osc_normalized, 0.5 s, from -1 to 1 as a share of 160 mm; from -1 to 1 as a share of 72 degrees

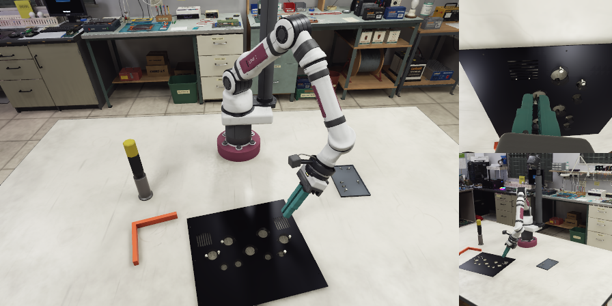R 386 117 71, 16 -48 -86, 99 12 11, 6. Camera 883 -28 675, -78 -1 -62, 2 100 -3

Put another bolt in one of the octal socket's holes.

[0.378, -0.429, -0.164, -0.291, 0.042, 0.040, 1.00]
